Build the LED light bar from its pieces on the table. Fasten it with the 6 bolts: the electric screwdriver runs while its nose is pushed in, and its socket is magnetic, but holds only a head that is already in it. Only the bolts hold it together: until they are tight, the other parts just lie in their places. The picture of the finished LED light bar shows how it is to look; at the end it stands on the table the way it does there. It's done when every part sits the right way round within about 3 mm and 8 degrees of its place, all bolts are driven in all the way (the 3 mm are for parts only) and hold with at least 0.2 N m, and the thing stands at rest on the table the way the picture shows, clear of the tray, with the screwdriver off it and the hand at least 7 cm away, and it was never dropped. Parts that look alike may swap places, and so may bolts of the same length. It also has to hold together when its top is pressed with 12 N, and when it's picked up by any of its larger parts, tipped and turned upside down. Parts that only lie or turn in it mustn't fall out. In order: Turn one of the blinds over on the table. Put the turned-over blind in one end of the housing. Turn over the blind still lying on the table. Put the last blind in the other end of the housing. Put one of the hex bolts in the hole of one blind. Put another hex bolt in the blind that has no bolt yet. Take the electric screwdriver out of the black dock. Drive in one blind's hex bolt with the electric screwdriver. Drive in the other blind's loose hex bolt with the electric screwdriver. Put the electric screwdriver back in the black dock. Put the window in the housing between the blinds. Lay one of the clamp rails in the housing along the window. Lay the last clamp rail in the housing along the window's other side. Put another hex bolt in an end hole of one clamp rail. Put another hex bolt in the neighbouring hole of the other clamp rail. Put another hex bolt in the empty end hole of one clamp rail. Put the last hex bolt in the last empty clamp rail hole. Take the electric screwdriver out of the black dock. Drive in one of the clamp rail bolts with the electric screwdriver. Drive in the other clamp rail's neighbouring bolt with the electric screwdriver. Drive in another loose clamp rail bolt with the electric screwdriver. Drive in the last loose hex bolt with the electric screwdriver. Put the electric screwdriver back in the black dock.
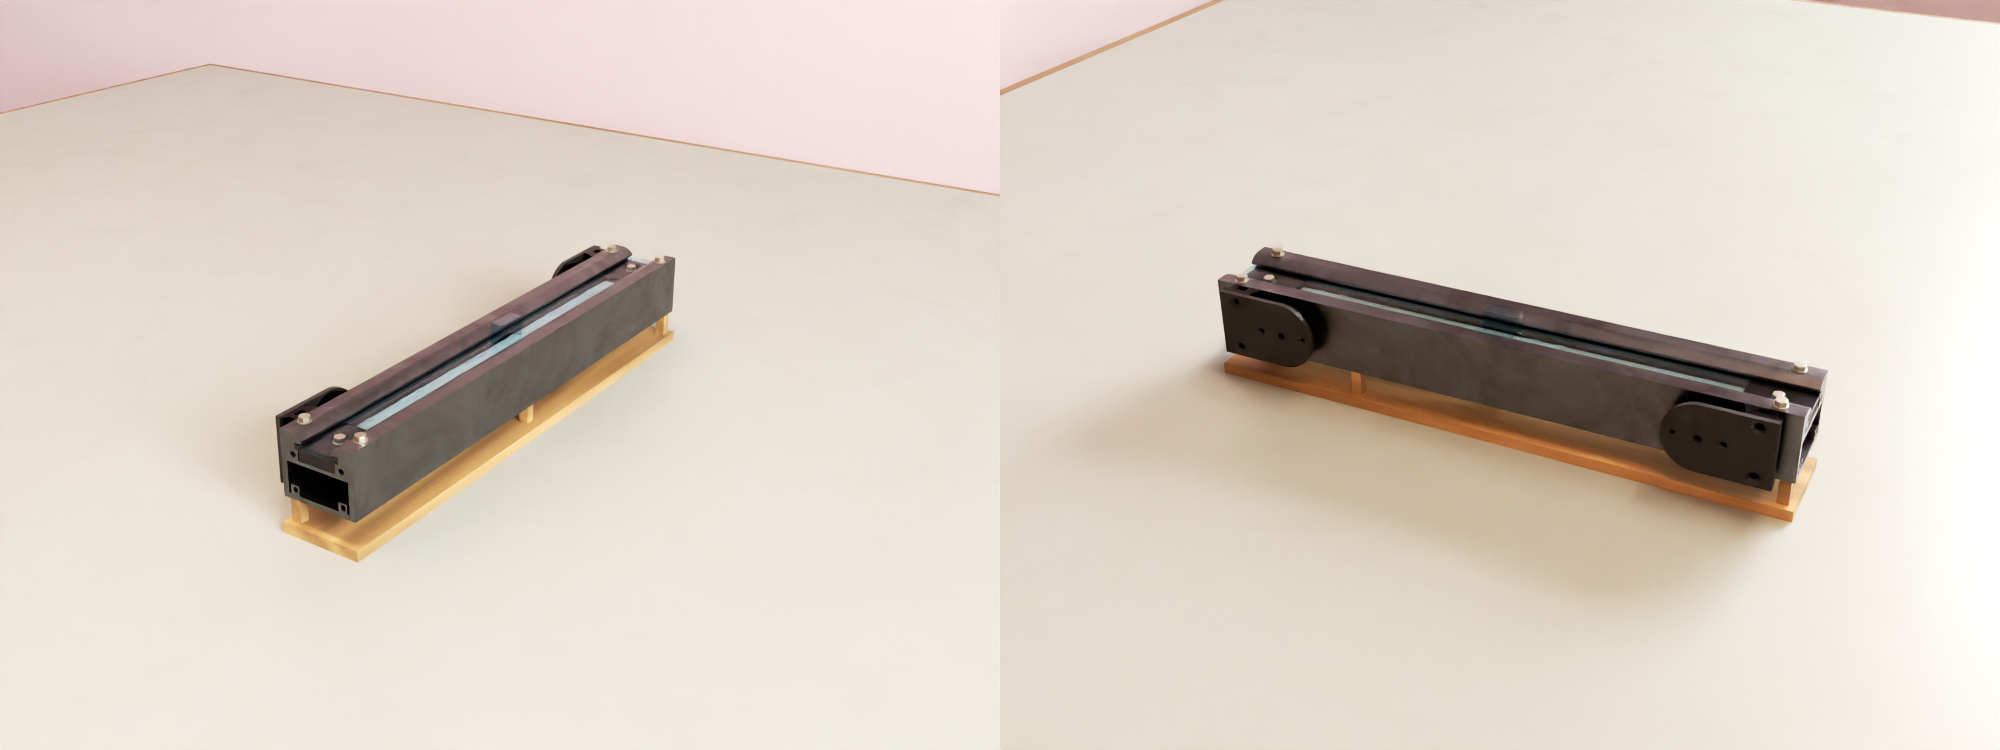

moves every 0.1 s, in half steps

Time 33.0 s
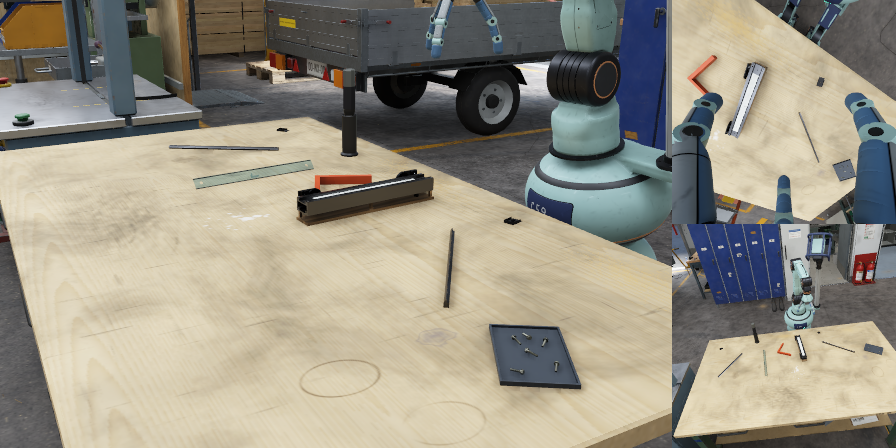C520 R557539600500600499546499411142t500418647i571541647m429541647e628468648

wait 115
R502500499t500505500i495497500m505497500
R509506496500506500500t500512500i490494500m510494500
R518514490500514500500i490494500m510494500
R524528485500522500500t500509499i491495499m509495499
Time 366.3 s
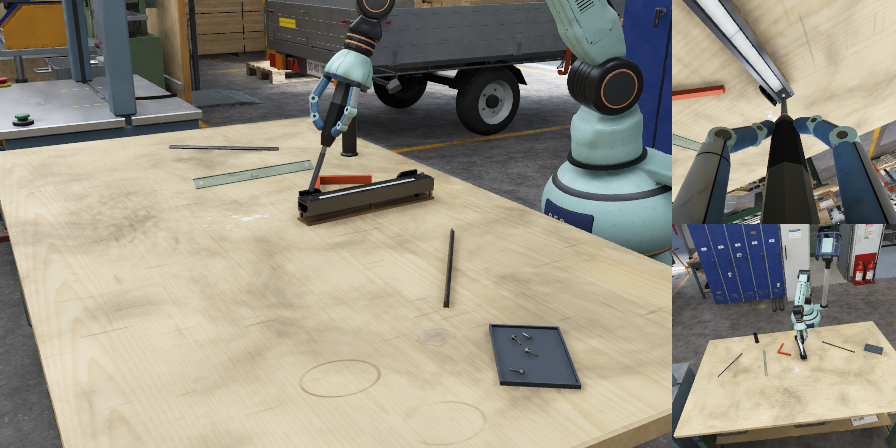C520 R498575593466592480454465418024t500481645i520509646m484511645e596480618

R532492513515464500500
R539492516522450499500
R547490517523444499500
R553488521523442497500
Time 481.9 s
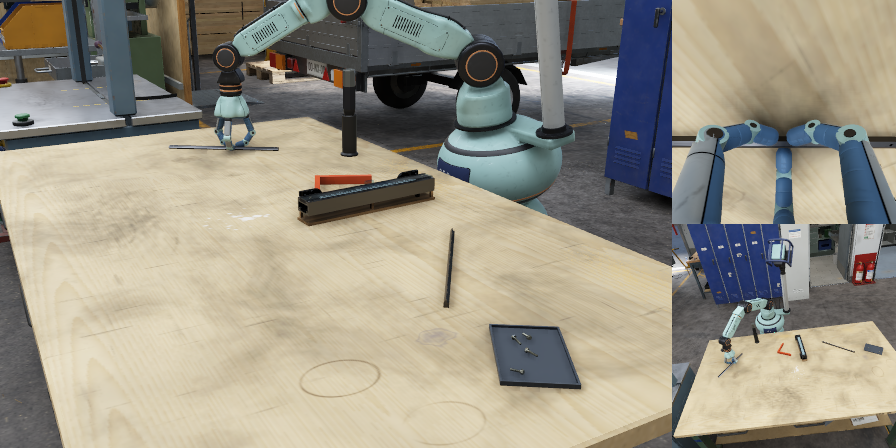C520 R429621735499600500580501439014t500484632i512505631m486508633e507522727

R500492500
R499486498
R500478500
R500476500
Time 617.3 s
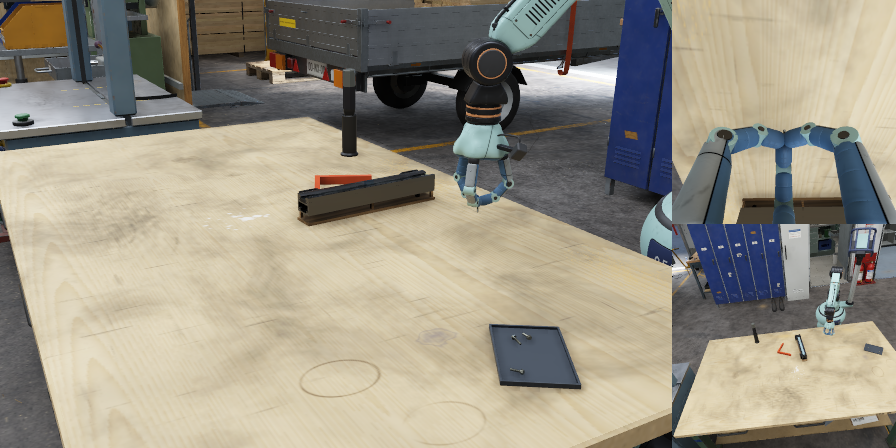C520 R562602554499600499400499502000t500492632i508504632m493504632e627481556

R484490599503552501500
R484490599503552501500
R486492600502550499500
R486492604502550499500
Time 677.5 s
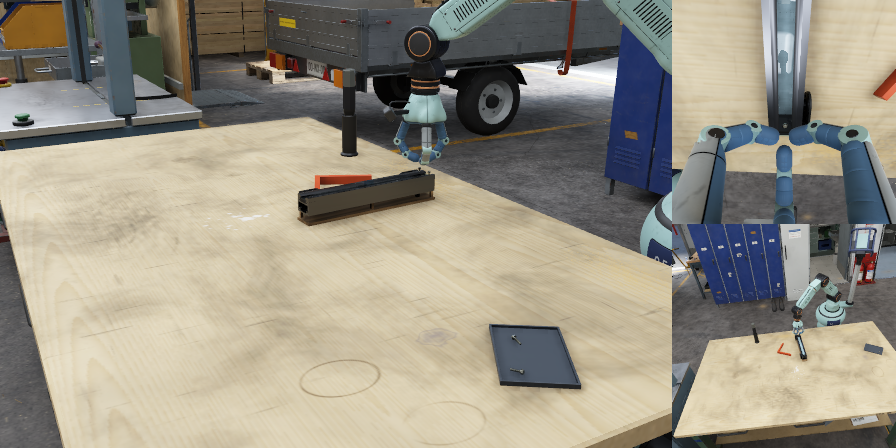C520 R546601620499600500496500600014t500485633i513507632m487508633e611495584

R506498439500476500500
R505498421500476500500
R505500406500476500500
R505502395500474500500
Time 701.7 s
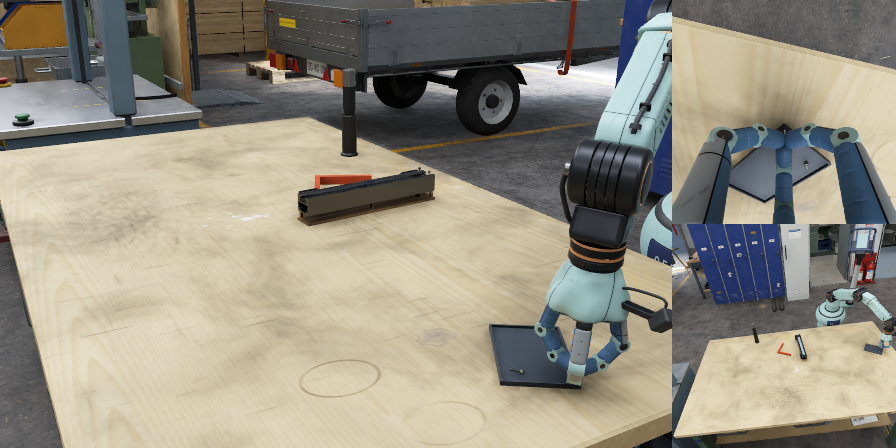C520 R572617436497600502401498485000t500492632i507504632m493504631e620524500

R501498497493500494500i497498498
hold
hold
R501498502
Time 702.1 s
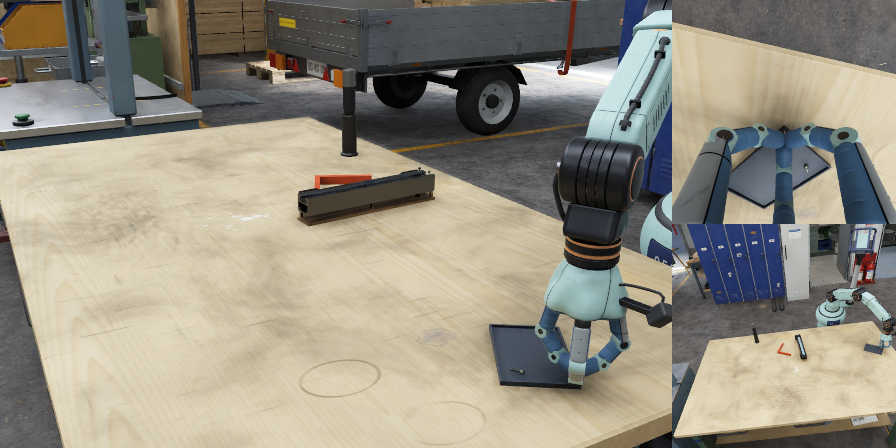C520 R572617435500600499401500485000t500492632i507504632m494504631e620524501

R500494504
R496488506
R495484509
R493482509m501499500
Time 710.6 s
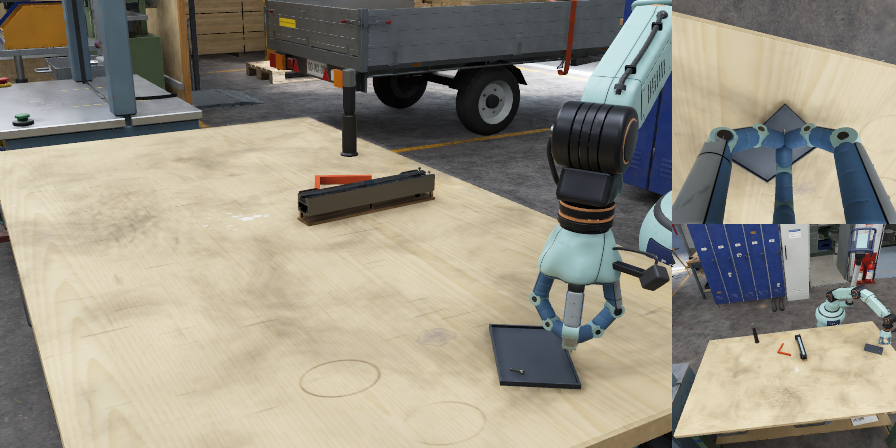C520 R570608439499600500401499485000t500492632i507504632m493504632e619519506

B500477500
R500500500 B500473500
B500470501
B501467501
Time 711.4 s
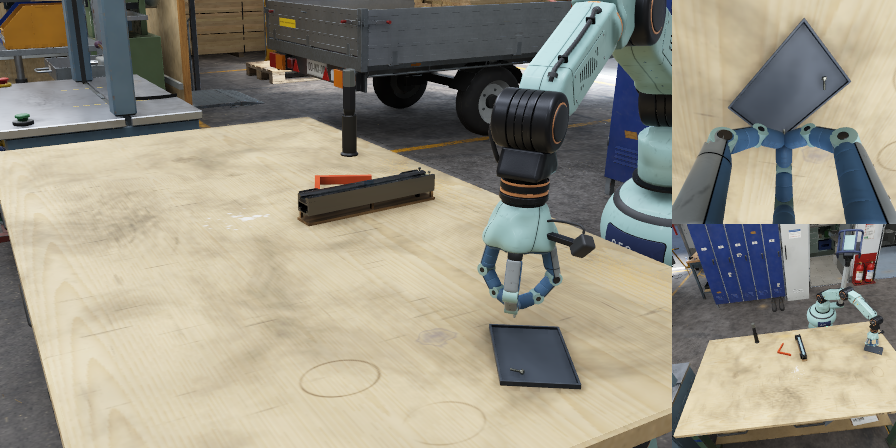C520 R558608463500600499401500485000t500492632i507504632m494504632e607519529

B500475500
B500480501
B500486501
Ri497496497 B500492500
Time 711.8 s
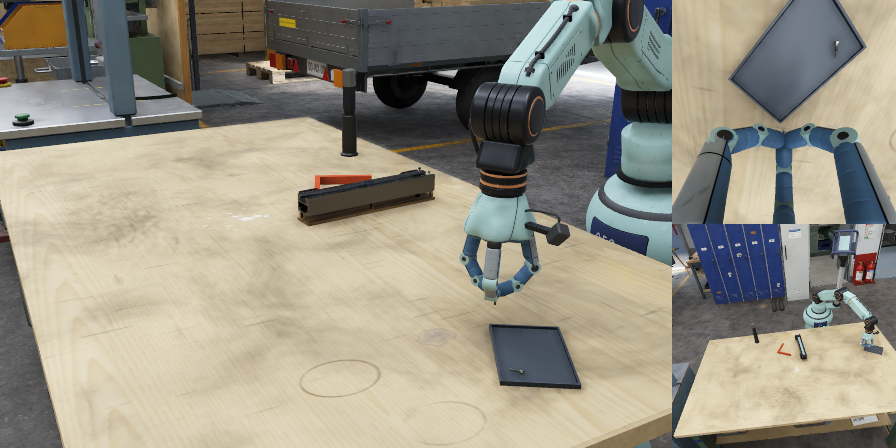C520 R553607471500600499401500485000t500492632i507504632m494504632e603519537

hold
hold
hold
hold
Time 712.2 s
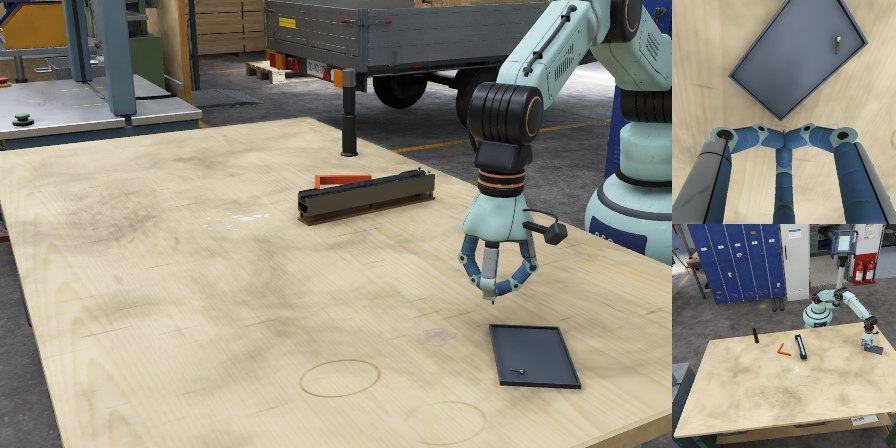C520 R553608471500600499401500485000t500492632i507504632m494504632e603519537

hold
hold
hold
hold
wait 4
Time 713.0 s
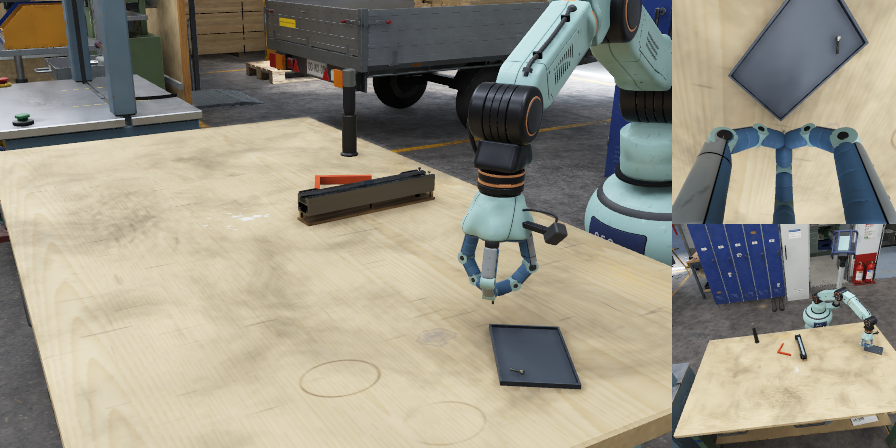C520 R553608471500600499401500485000t500492632i507504632m494504632e603519537

R495498509500490500500
R489498520500478500500
R481496532500466500500t500502499i497498498
R474496542500452500500
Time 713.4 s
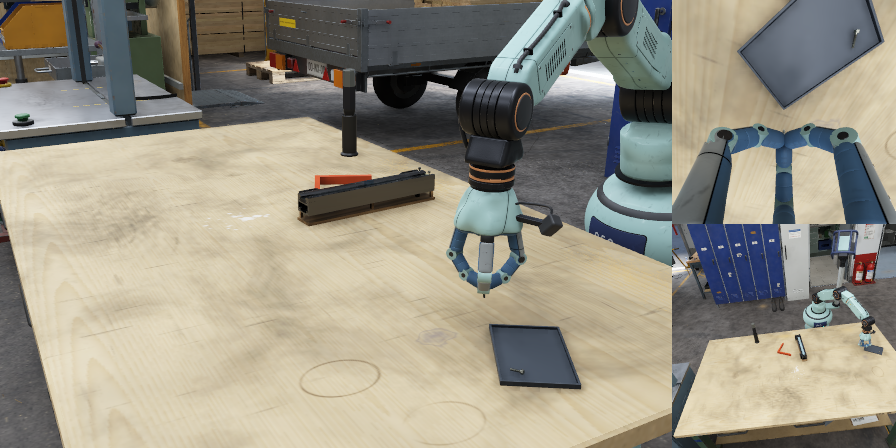C520 R551607475499600499405499470000t500492632i507504632m494504632e602516540

R468492553500446500500t500503498
R462490564500444500500
R456490575500444500500
R449490583502444499500m501499500
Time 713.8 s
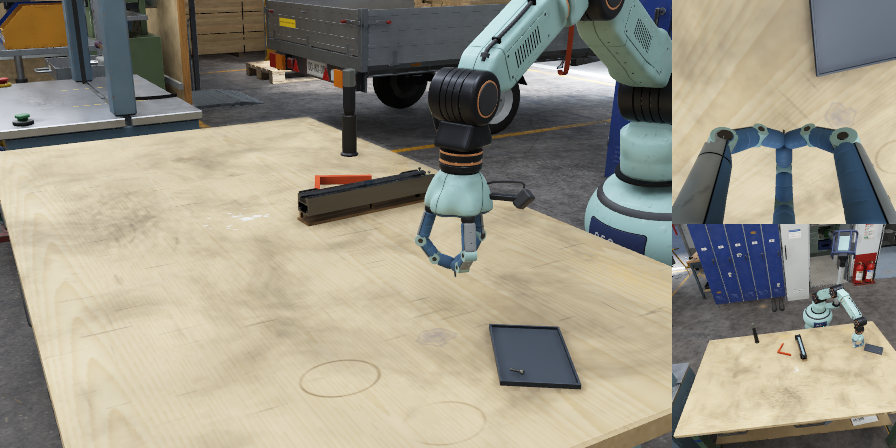C520 R541605491499600499429499429000t500492632i507504632m493504632e599511547

R444488587502444499500
R446488587500444500500
R445488589500444500500
R447490590502444499500
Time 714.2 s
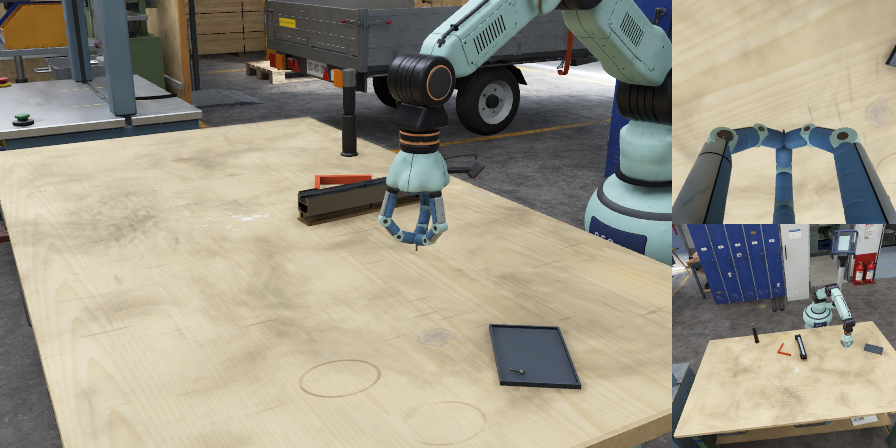C520 R529603510500600499464499407000t500492632i507504632m494504632e595507557

R447488588503444501500
R446486591501444502500
R447488590500444500500
R449488589500444500500
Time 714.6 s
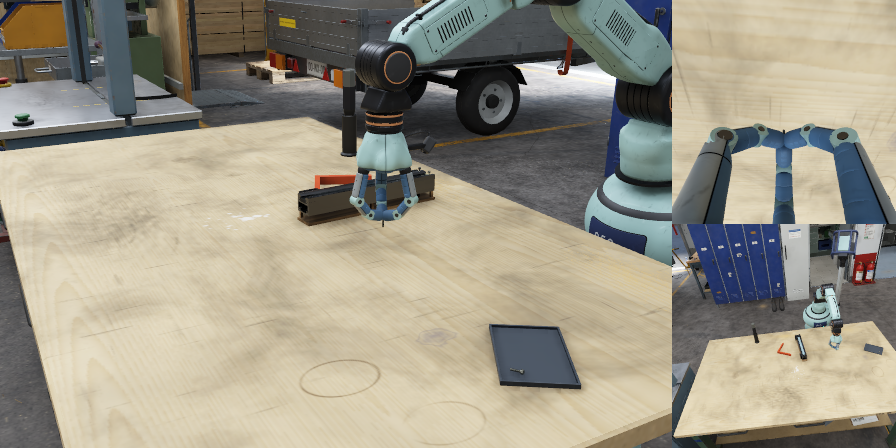C520 R519600528500600499501499400000t500492632i507504632m494504632e590506566

R450490585500444500500
R448492588503444501500i497497497
R450494585503444501500
R449494583500444500500
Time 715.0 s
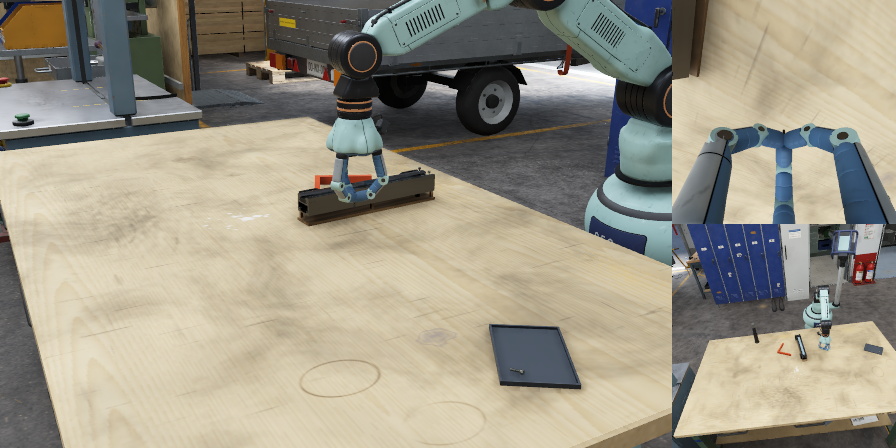C520 R506598549500600499547500412000t500492632i507504632m494504632e585508574

R449496583500444500500
R447498584501444502500
R450500580501444502500
R457502577500444500500
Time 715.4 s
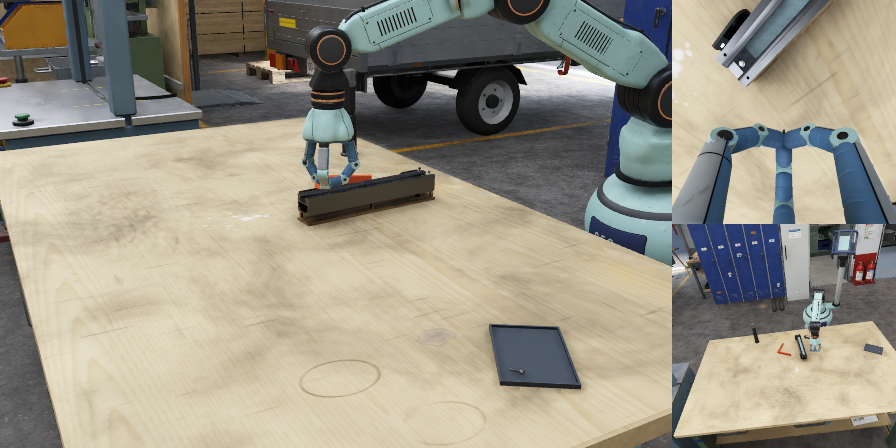C520 R495598567500600499579500439000t500492632i507504632m494504632e579514582

R466506563500444500500
R474508546501444502500
R482508534501454502500
R487508525501466502500
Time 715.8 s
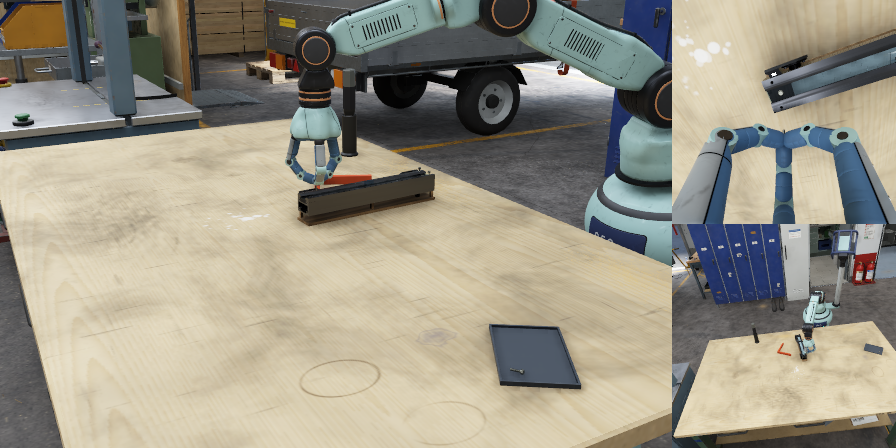C520 R490599577499600499596500472000t500492632i507504632m494504632e575519587

R492504512501480502500
R497502503
hold
hold
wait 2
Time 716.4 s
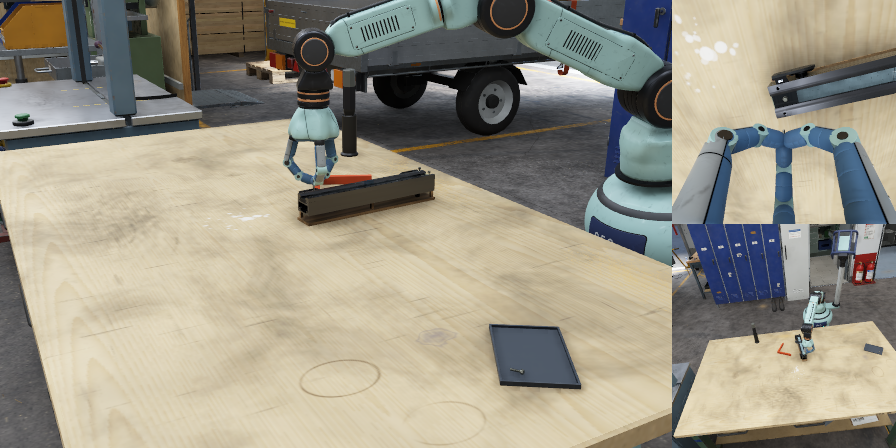C520 R489600578499600500597501478000t500492632i507504632m494504632e574520588

hold
hold
Rt500503497i496498497
hold
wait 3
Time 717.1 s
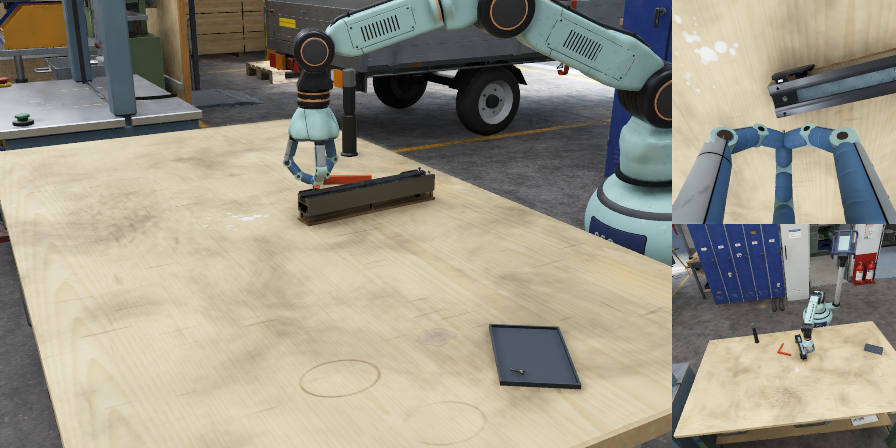C520 R489600578499600500597501478000t500492632i507504632m494504632e574520588

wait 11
R500502504
R499504509499500498500
R498508512
R497512512
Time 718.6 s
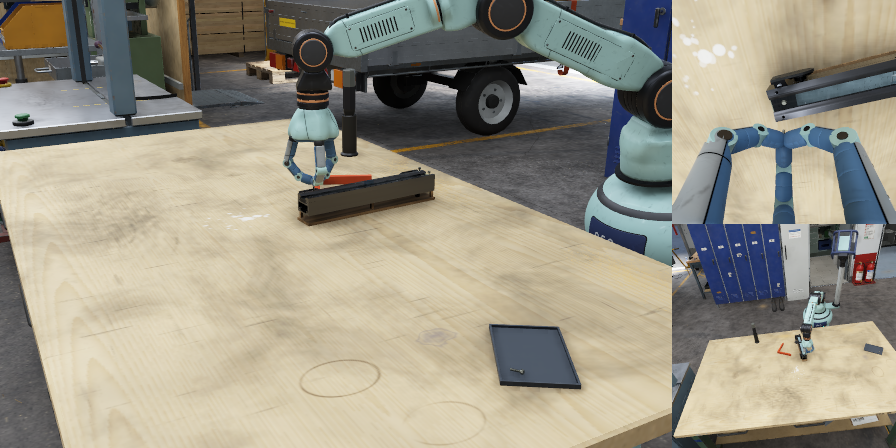C520 R489600579500600499597500478000t500492632i507504632m494504632e574521588

R496514511
R497514508i496498496
R498512505
R500508500
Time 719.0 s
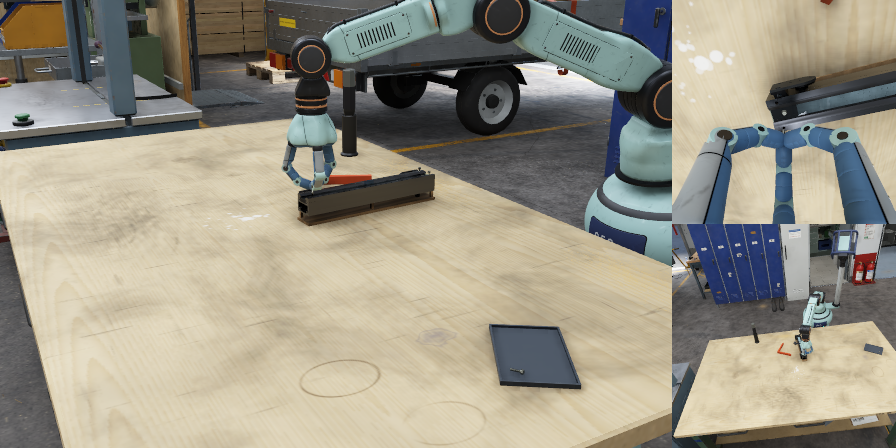C520 R488603581500600499597500478000t500492632i507504632m494504632e573522589

R500504500
R500504500
hold
R498502501
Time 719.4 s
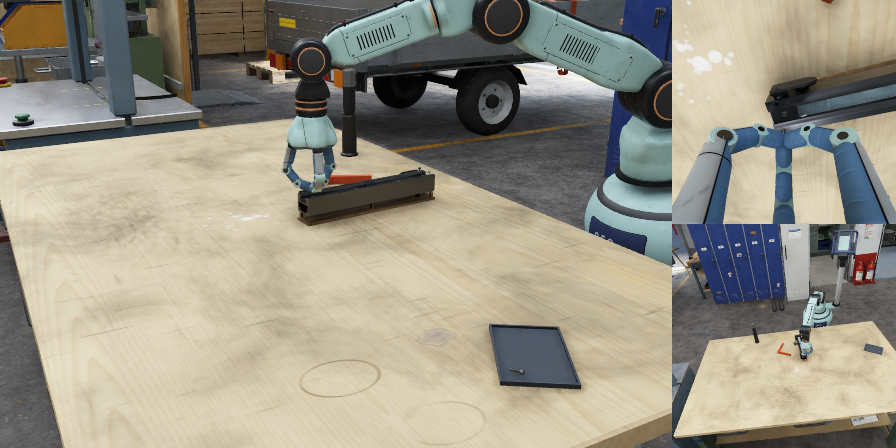C520 R488604581500600499597500478000t500492632i507504632m494504632e573523589

hold
R500502500
hold
hold
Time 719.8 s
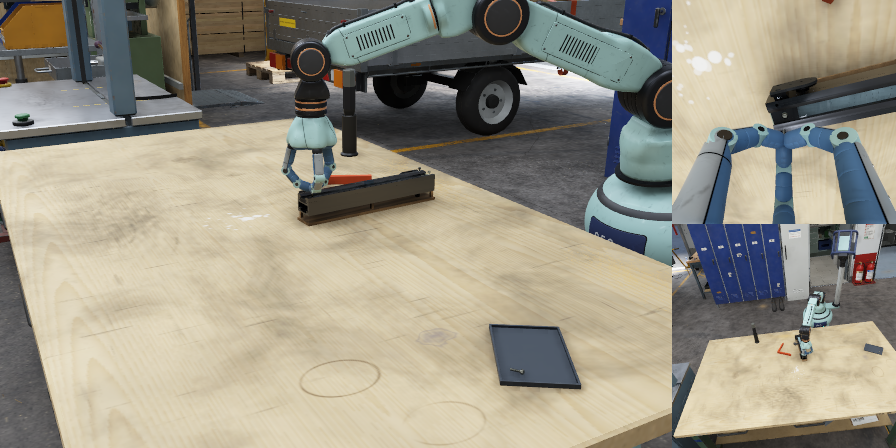C520 R488604581500600499597500478000t500492632i507504632m494504632e573523589

Rm501500500
hold
R498502501
R498504501
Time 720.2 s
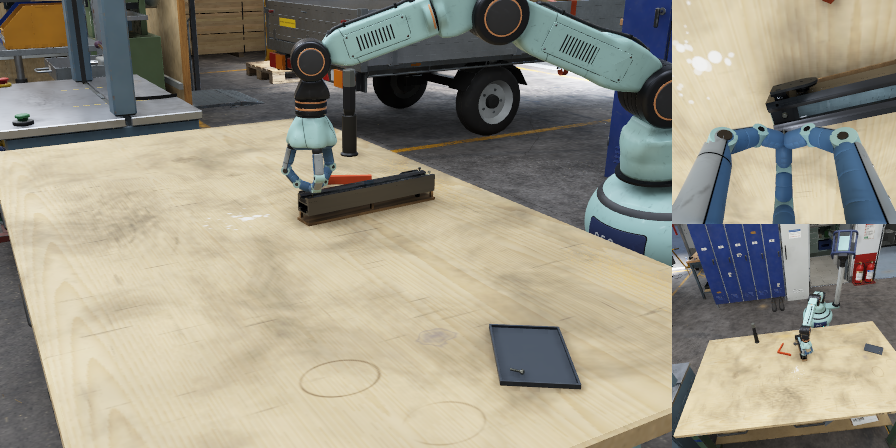C520 R488604581500600499597500478000t500492632i506504632m493504631e572523589

R500504500
R500504500
R500504500
R500504500
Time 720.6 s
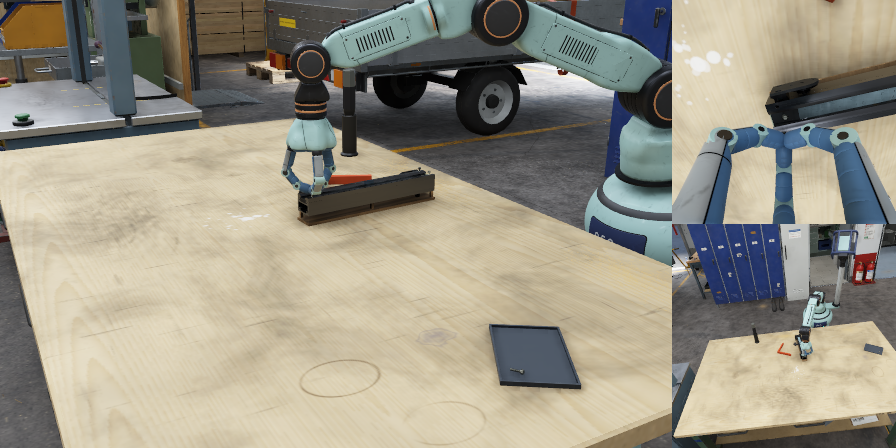C520 R488605581500600499597500478000t500492632i506504632m493504631e572523589

R502504499
R502506499
R500504500
R498504501
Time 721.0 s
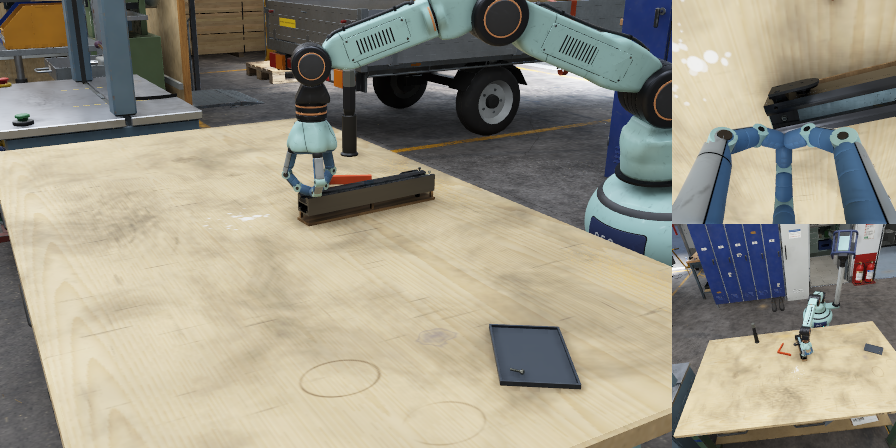C520 R488606581499600499597500478000t500492632i506504632m493504631e572523589

R500504500
R500500500
hold
hold
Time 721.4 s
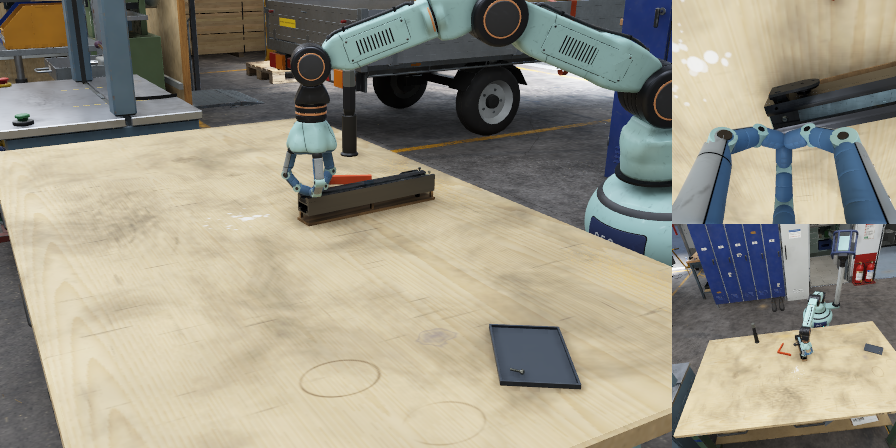C520 R488607581500600499597500478000t500493632i507504631m493504631e572524589

hold
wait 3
Rt500502498i497499498
Rt500501500i499500500m501500500
Rt500498500i501501500m499501500
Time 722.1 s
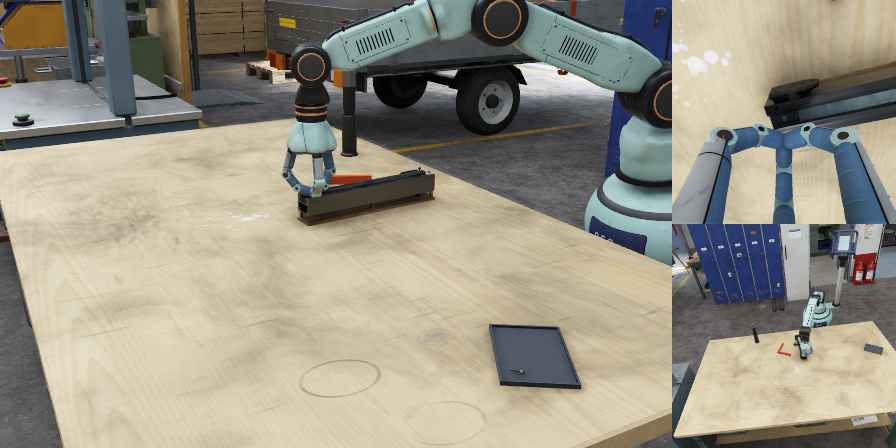C520 R488606581500600499597500478000t500492632i507504632m493504631e572524589

Rt500496500i503502500m497502500
Rt500494500i506503500m494503500
Rt500494500i506503501m495503501
Ri506503501m496502501
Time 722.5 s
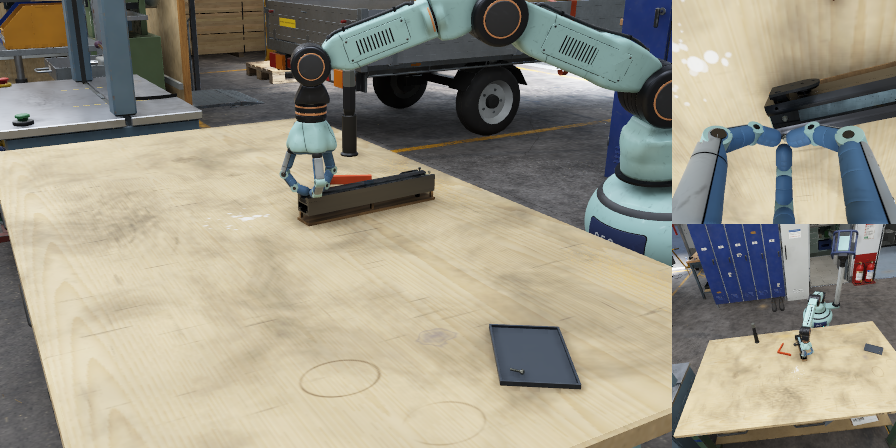C520 R488607581500600499597500478010t500487632i511507632m489506631e572524589

Ri503501501
Ri500500501
Ri499500500
Rt500500501
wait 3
R500498500
R500494500
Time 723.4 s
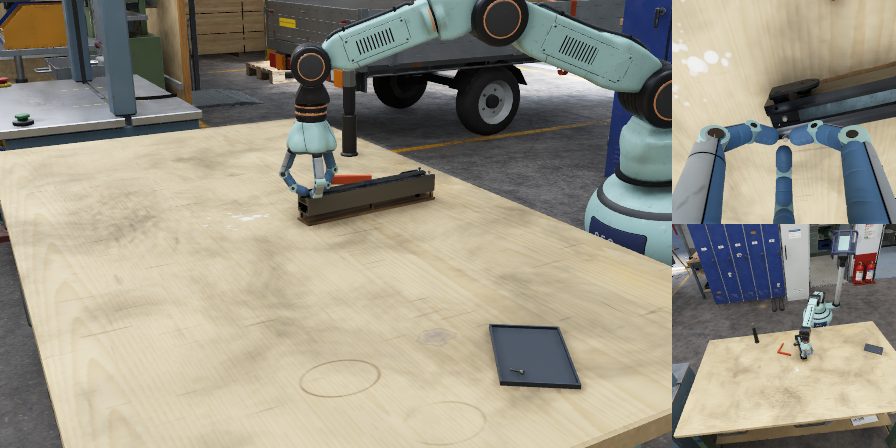C520 R488606581500600499597500478014t500485633i513508633m487507632e572524589

R501488502
R501486502
R500484500
R498484501
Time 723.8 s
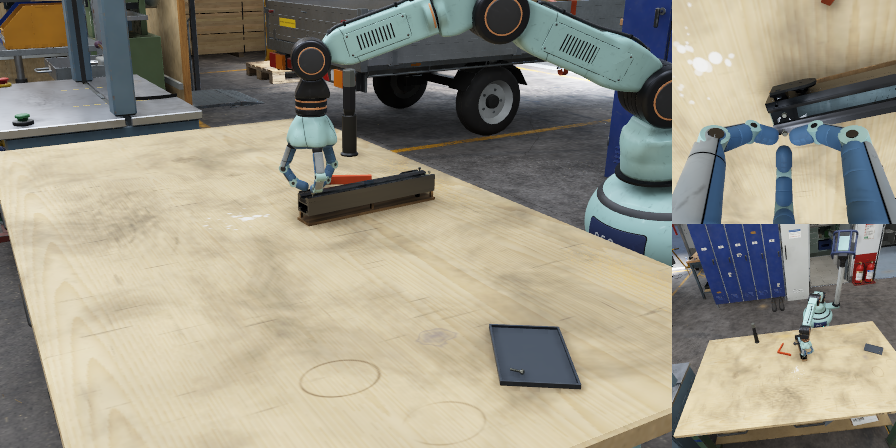C520 R488603582499600499597500478014t500485633i513508633m487507632e573522589

R500486500
R502490499
hold
R500498500
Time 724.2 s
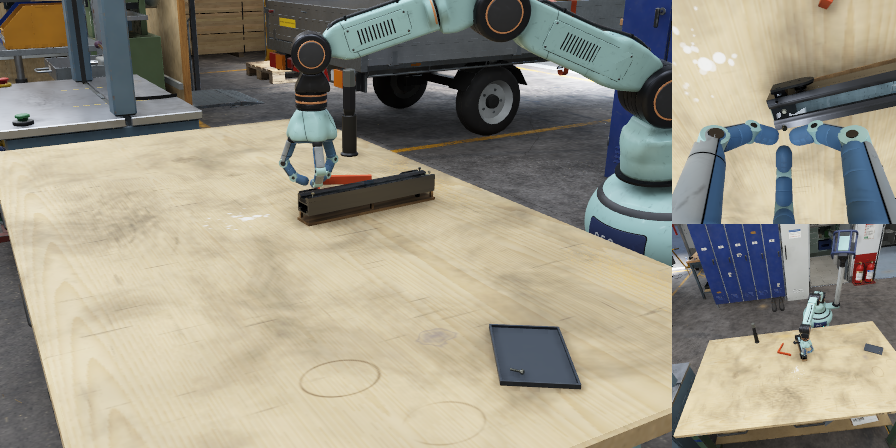C520 R488601582499600499597500478014t500485633i513508633m487507632e573522589

hold
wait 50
R500496500
R500488500
R502480499
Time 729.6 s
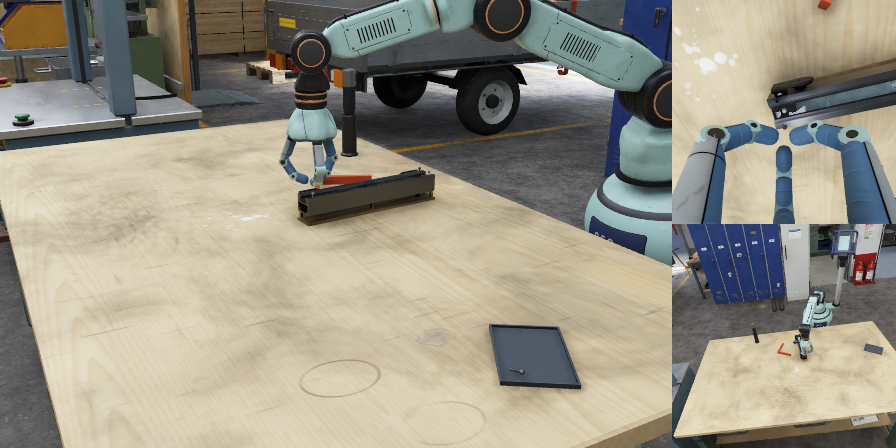C520 R488600582499600499597500478014t500485633i513508633m487507632e573521589

R501476497
R501478497
hold
R500498500
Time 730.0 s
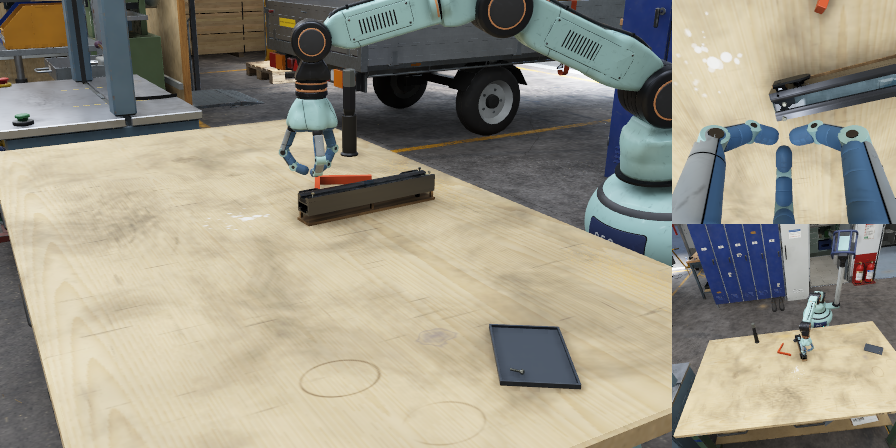C520 R488596581499600499597500478014t500485633i513508633m487507632e574520589

hold
hold
hold
B500504500
B500510500
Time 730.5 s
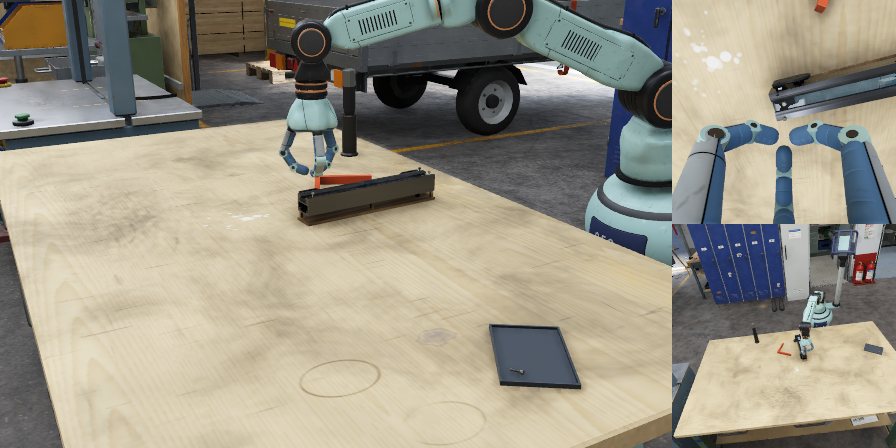C520 R489596581500600499597500478014t500485633i513508633m487507632e574520589

B500517500
B501523500
B501527500
B501531500
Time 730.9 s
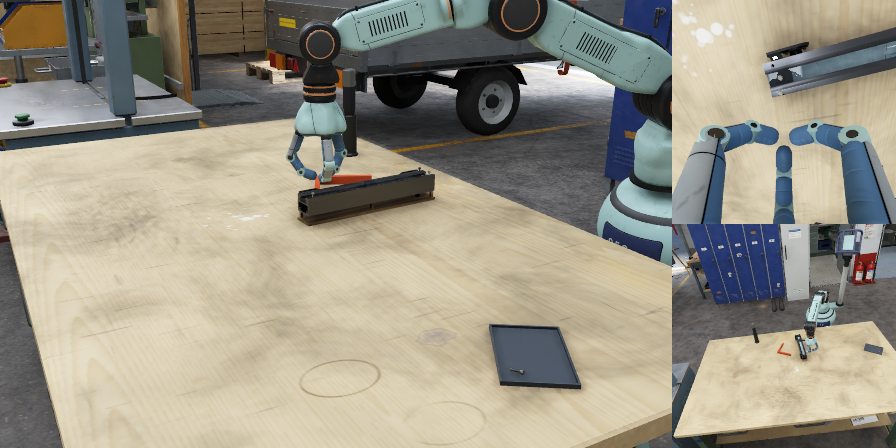C520 R493596571500600499597500478014t500485633i513508633m487507632e578520581

B500533501
B500534501
B501533500
B501530500
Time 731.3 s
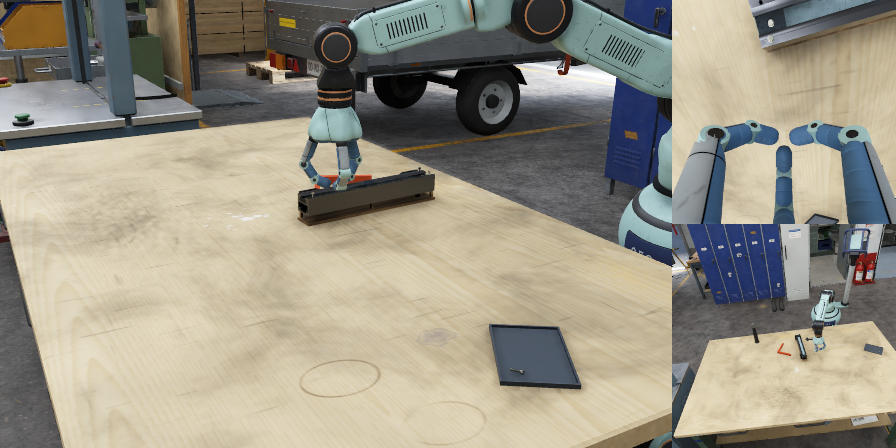C520 R500596558499600499598500478014t500485633i513508633m487507632e585520567

B500526500
B500520500
B500515500
B500508500
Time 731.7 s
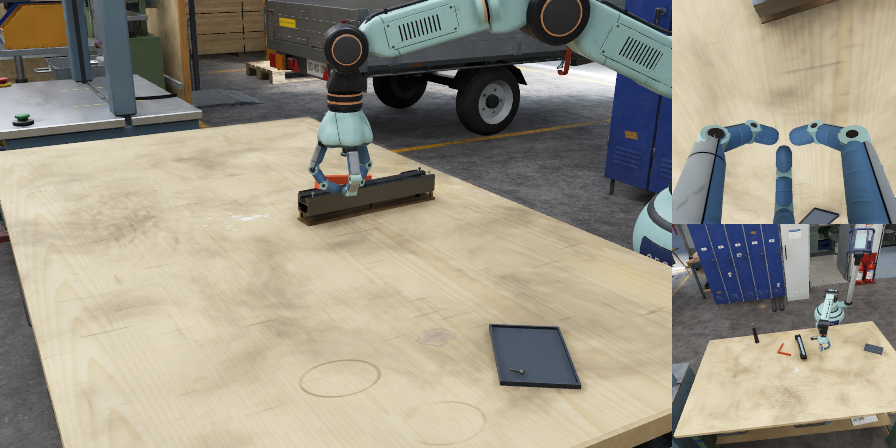C520 R504596550499600499598500478014t500485633i513508633m487507632e589520559

hold
hold
hold
hold
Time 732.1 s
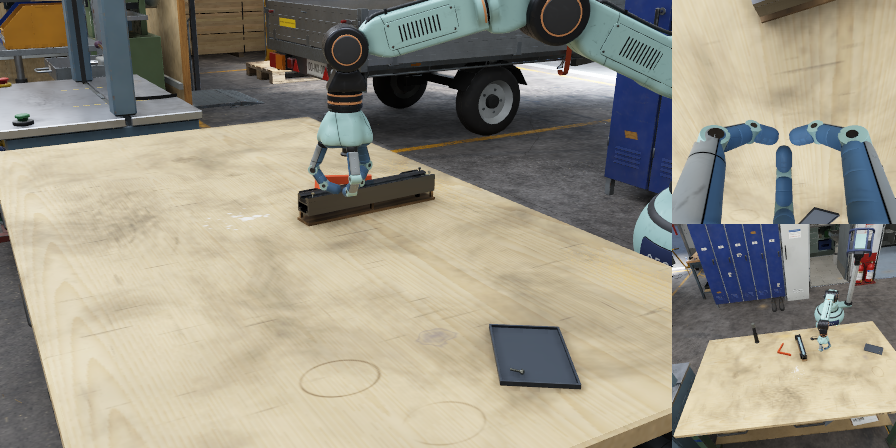C520 R504596550500600499598500478014t500485633i513508633m487507632e589520558

hold
hold
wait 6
R504500494500498500500
R510500483500496500500
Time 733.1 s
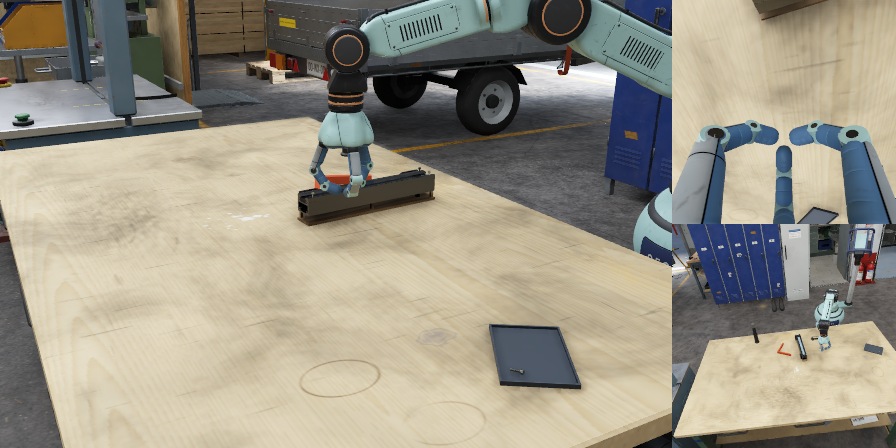C520 R504596549500600499598500479014t500485633i513508633m487507632e589520558

R516498467500494500500
R523498457500490500500
R530502443500488500500
R533504431500488500500
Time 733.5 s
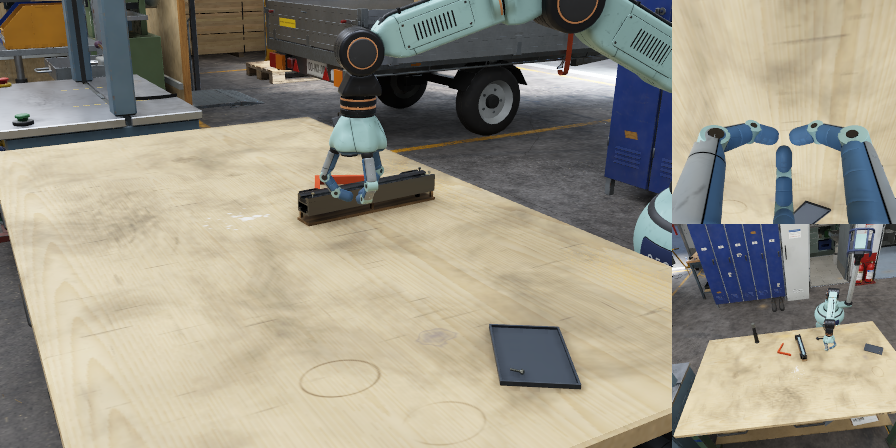C520 R510596539500600499599500486014t500485633i513508633m487507632e593515554

R540506422500488500500
R544510416500488500500
R547512412500488500500
R547510408500486500500
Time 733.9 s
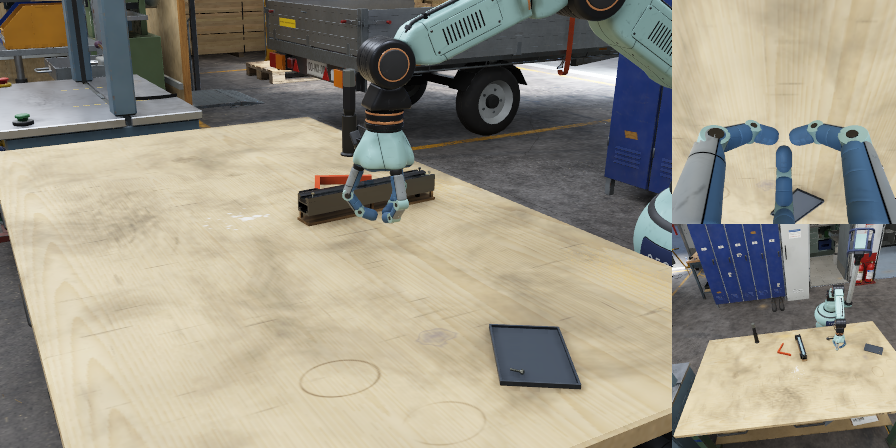C520 R518598523499600500600501494014t500485633i513508633m487507632e598510545

R545508408500488500500
R544508411499488498500
R544510411499488498500
R544512411500488500500
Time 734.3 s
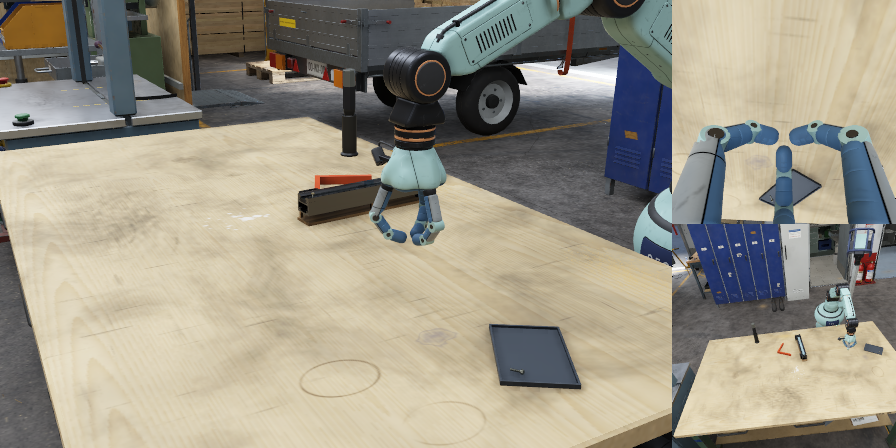C520 R530600500500600500600500505014t500485633i513508633m487507632e603508537

R545512408498488501500
R545514413498488501500
R546514415500488500500
R548514410499488498500
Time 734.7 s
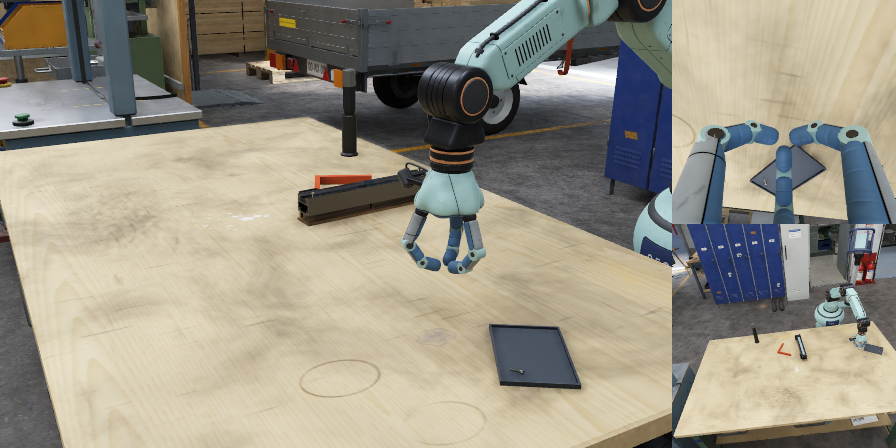C520 R540603481499600500599501514014t500485633i513508633m487507632e607510528

R548514405499488498500
R547516401500488500500
R544518405498488501500
R543522407498488501500
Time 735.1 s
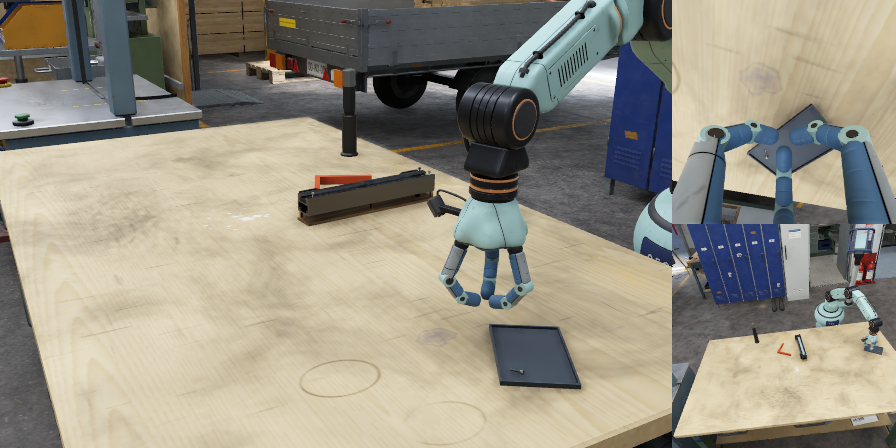C520 R550607460500600500597500523014t500485633i513508633m487507632e610516517

R540522415498488501500
R538520427500488500500
R533516440499488498500
R524516448497488499500
